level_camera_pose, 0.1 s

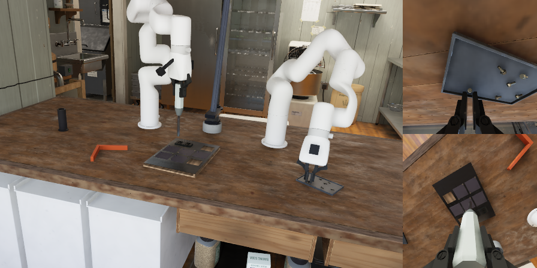R -71 312 1337, 1 100 0, -66 1 75, 34. L 437 570 1140, -17 91 -37, 91 0 -41, 9. Camera 604, 2 35 94, 100 -5 0
R482578584501600500434501575034 L609643535483591463591500459009

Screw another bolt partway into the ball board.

R482578584501600500434501575000 L609643535483591463591500459010
